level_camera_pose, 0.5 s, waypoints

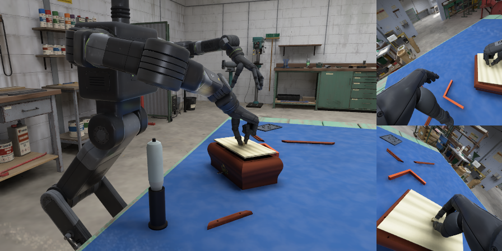R 187 280 926, 3 100 8, 95 -6 29, 0, tips 15 34 124, 16 53 126, 6 45 66, -10 42 58, -22 41 53. L 245 124 1222, -13 97 -22, -87 0 50, 96, tips 15 12 123, 21 -106 124, 4 -106 125, -13 -107 122, -28 -104 102. Base. Camera 401, 0 24 97, 100 1 0
R547570482503600508595494529000t500500500i500500500m500500500r500500500l500500500 L561531556487597478413500550096t500500500i500500500m500500500r500500500l500500500 B500500500

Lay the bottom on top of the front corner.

R547571482503600508596495529000t500507498i501494497r500499501
